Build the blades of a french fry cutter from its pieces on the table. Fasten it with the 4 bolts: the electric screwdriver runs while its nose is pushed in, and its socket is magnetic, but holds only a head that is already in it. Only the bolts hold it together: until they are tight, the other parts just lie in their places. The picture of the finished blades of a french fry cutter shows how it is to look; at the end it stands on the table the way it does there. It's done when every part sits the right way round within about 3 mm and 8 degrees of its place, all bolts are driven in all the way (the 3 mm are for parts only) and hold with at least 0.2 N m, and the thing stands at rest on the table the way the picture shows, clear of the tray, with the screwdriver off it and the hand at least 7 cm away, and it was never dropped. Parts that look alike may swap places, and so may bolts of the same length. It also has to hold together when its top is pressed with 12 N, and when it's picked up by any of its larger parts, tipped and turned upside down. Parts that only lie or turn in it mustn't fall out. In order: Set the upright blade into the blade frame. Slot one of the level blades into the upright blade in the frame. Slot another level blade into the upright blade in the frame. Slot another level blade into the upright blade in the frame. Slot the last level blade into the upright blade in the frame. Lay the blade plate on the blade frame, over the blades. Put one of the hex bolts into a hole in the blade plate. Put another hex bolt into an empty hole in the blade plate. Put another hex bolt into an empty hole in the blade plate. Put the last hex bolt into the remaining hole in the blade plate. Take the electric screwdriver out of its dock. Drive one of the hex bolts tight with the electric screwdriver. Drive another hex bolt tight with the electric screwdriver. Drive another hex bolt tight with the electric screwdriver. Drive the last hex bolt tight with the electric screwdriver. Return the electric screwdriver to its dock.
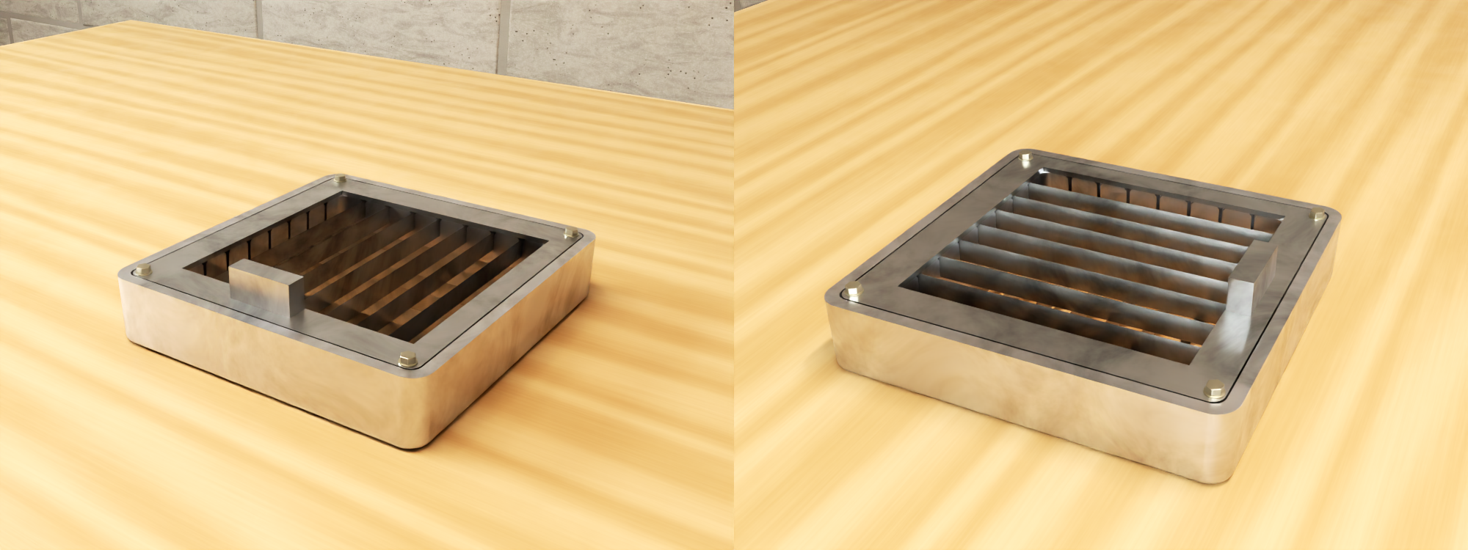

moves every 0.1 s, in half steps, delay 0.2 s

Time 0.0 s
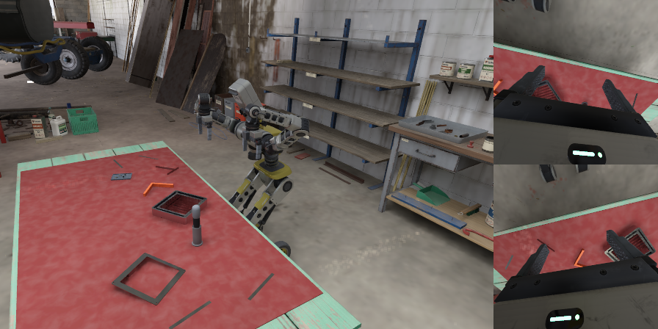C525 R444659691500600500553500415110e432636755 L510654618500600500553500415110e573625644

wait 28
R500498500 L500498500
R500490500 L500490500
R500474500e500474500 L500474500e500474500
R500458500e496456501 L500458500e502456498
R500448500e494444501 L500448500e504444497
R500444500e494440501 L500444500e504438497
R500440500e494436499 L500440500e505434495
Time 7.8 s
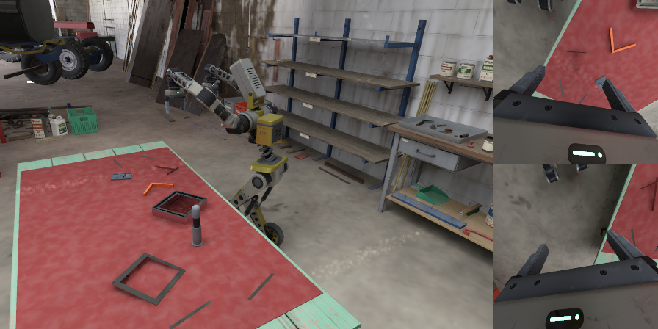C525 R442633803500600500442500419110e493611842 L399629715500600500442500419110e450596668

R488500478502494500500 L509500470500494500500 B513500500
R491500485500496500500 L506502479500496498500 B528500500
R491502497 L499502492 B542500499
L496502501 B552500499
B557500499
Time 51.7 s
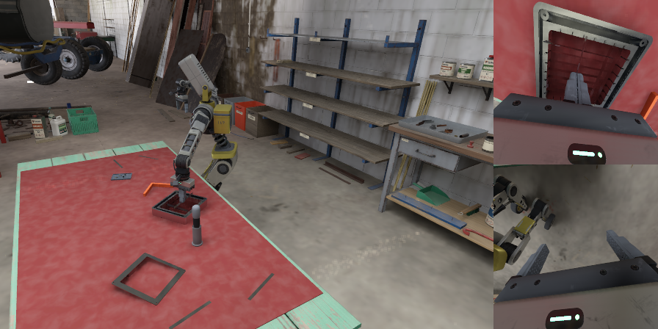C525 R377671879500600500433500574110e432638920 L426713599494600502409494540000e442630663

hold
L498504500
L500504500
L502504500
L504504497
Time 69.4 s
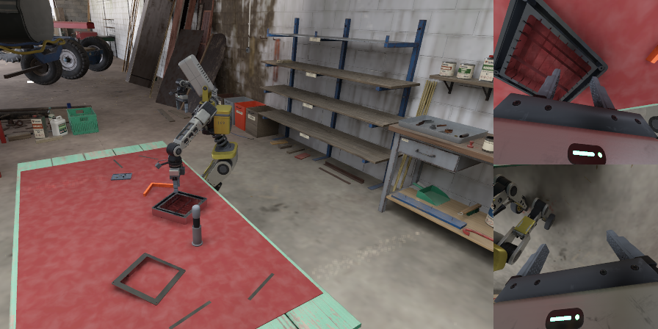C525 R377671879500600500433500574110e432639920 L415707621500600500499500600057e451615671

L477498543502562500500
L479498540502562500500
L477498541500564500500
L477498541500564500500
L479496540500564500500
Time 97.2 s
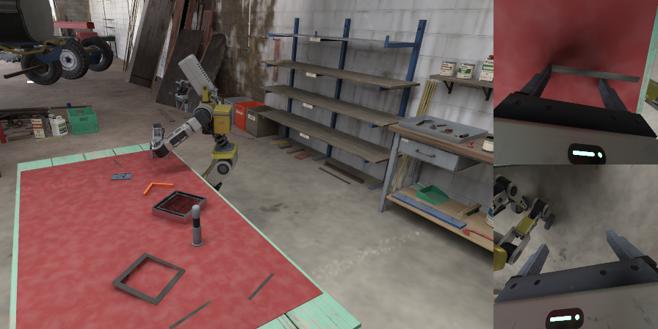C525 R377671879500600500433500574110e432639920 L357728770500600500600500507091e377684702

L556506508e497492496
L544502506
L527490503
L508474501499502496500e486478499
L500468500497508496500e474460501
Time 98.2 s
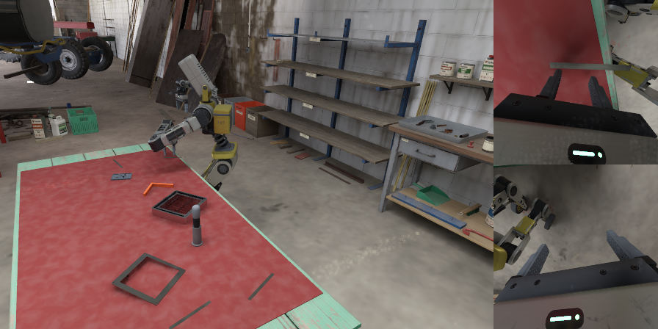C525 R377671879500600500433500574110e432638920 L373722773503600494600497492050e371676703

L522502508489534494500e472466538
L522502508488534492500
L522500510488534492500e481478540
L522502510488534492500e480468544
L522502508488534490500
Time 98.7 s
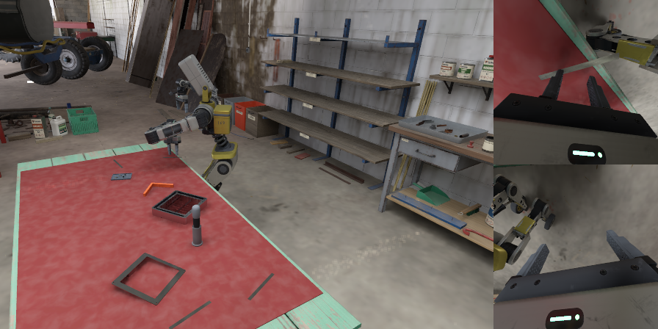C525 R377671879500600500433500574110e432639920 L379723775504598482591489461046e363668713

L521502506488534488500
L522500508490532488500e487478543
L522502510490532488500e486470547
L522500510490532488500
L522500508490532488500e494486546
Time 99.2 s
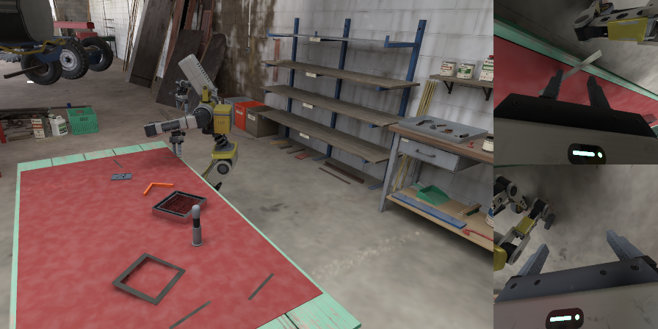C525 R377671879500600500433500574110e432638920 L385723777506595469573475437046e359662725

L522500508489532486500e494478548
L522500510489532484500
L522502510489532484500e502494544
L522502508491530483500e500482547
L524502508491530481500
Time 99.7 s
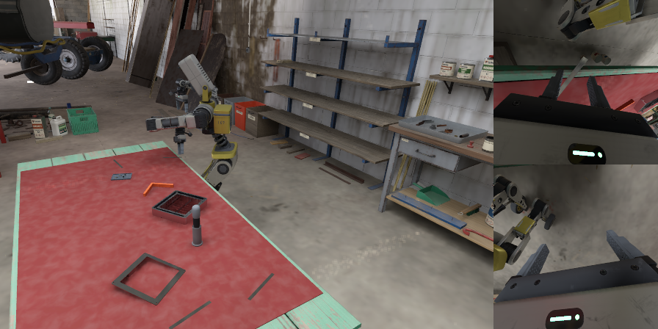C525 R377671879500600500433500574110e432638920 L391723780507590457546459421046e358657738

L524502508489530482500
L520500509491526485500
L516500507494518487500
L509500504497510492500
hold
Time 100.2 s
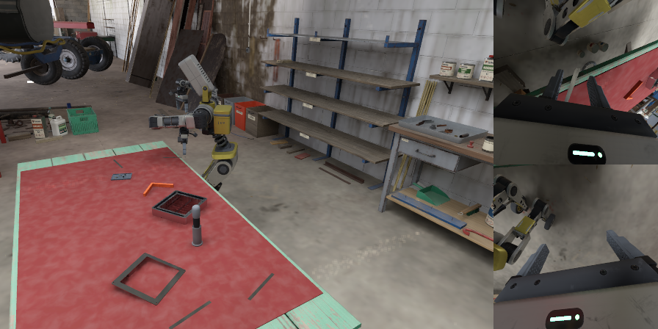C525 R377671879500600500433500574110e432639920 L396724782508585447517447417046e359657749

hold
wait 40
L502502498500502500476
L503510491500504498500
L502514489500504498500
L502514487
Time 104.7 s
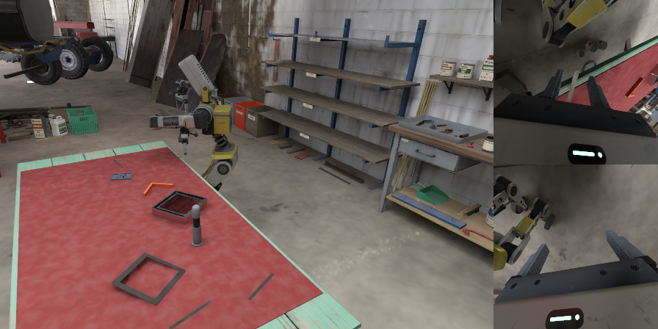C525 R377671879500600500433500574110e432639920 L397724782508584446513446417044e359658751

L502514489500502500500
L502514489
L500514490
L501512492
L501510494
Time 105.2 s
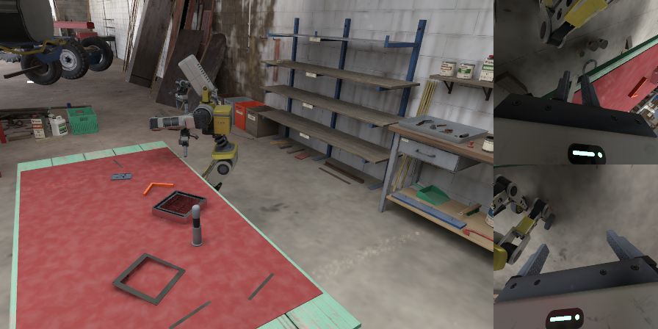C525 R377671879500600500433500574110e432639920 L398728779508584446511445417022e359660749

hold
hold
L500500500
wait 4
L500500500500500500490
hold
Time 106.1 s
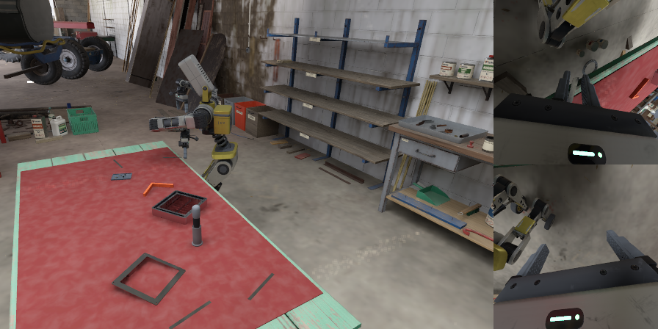C525 R377671879500600500433500574110e432639920 L398730778508584446511445417022e359661748

hold
hold
L500500500500500500497
hold
L500500500500500500497
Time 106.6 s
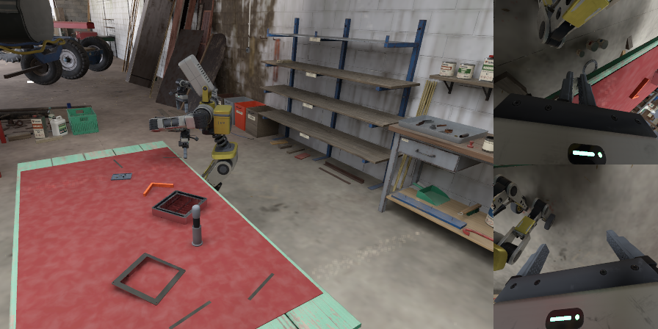C525 R377671879500600500433500574110e432639920 L398730778508584446511445417008e359661748

hold
hold
hold
hold
hold
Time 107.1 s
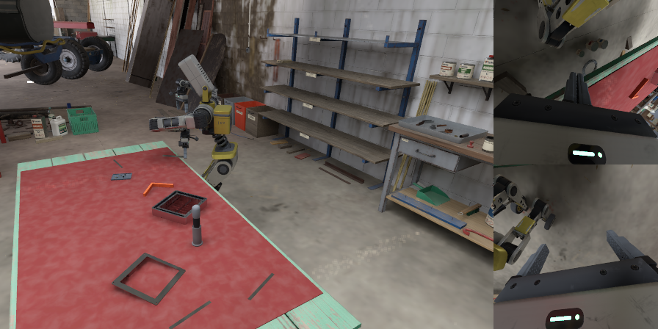C525 R377671879500600500433500574110e432639920 L398730778508584446511445417001e359661748

hold
hold
hold
hold
hold
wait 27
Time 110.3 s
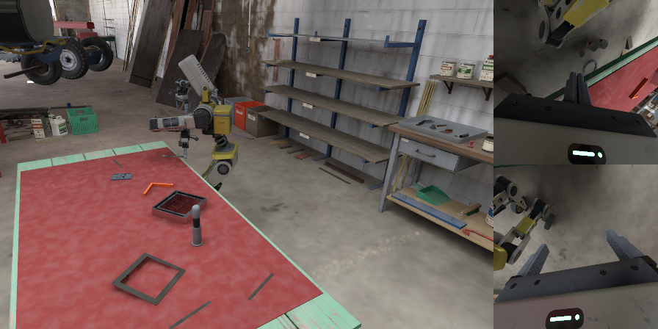C525 R377671879500600500433500574110e432639920 L398730778507584446511445417001e359661749

hold
hold
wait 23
L500500502511500502500
L500500502521500504500
L500500502529500505500
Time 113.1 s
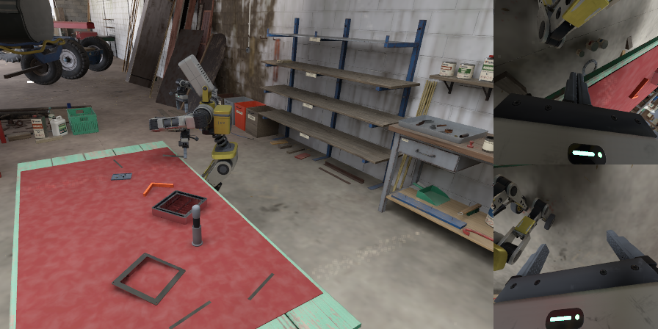C525 R377671879500600500433500574110e432639920 L398730778507584446511445417001e359661749

L500502502535500504500
L500502502541500505500
L500502502535500504500
L500500500519500503500
L500500500
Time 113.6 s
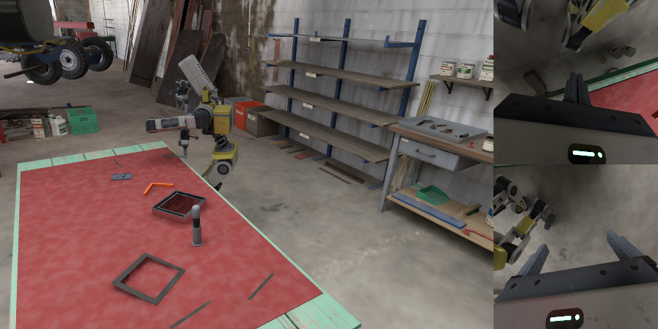C525 R377671879500600500433500574110e432639920 L398730778503597476513475404001e358658736

hold
hold
L500500500
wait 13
L500500500500500500507
hold
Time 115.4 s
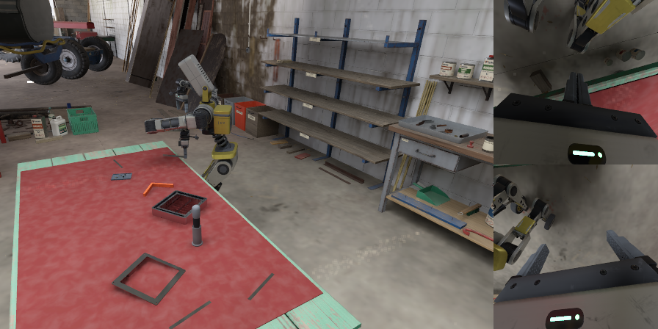C525 R377671879500600500433500574110e432639920 L398730779503598480513480403001e358658731

hold
hold
hold
hold
hold
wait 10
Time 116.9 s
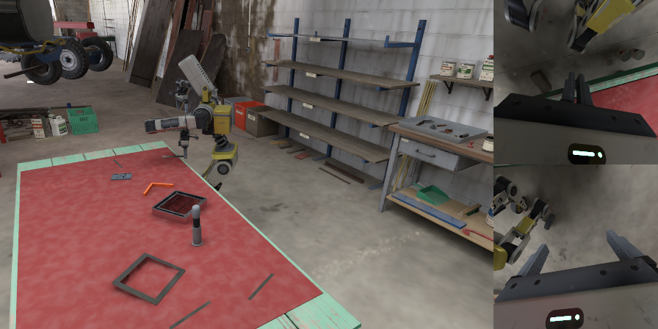C525 R377671879500600500433500574110e432639920 L398730779503598480513480403006e358658731

hold
hold
hold
hold
hold
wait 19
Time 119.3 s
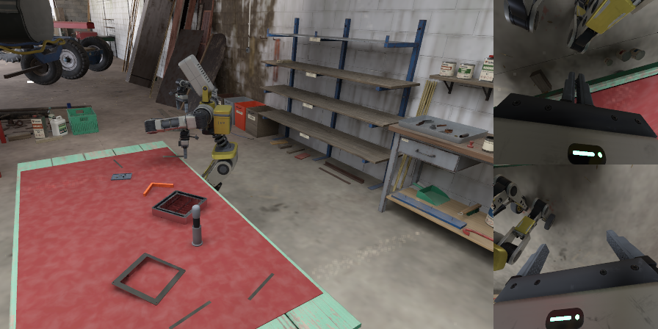C525 R377671879500600500433500574110e432639920 L398730779503598480513480403006e358658731

hold
hold
hold
hold
hold
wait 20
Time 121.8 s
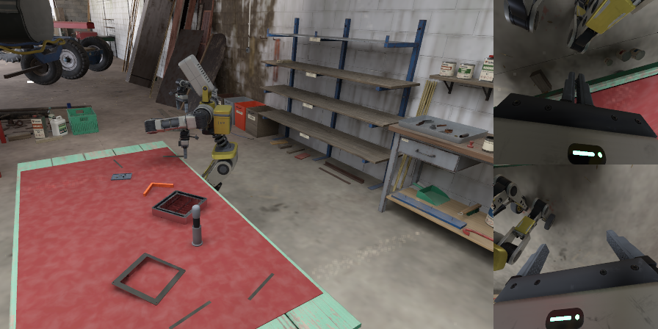C525 R377671879500600500433500574110e432639920 L398730779503598480513480403006e358658731

hold
L500500500500500500497
hold
L500500500500500500507
hold
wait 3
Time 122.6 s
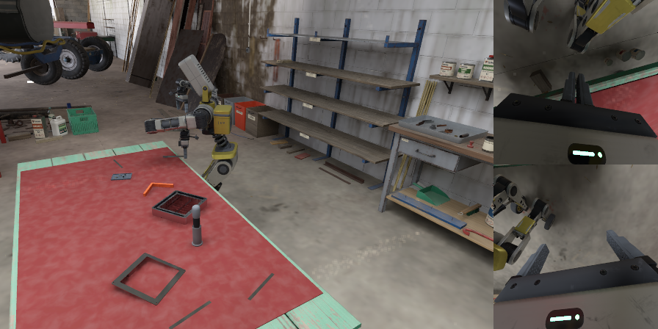C525 R377671879500600500433500574110e432639920 L398730779503598480513480403005e358658731

hold
hold
hold
hold
hold
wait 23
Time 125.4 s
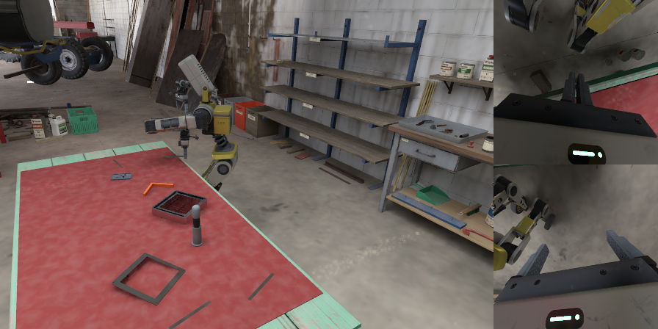C525 R377671879500600500433500574110e432639920 L398730779503598480513480403005e358658731

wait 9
L500494502
L498488502
L496484503
L496486503
L494492501
L490498500
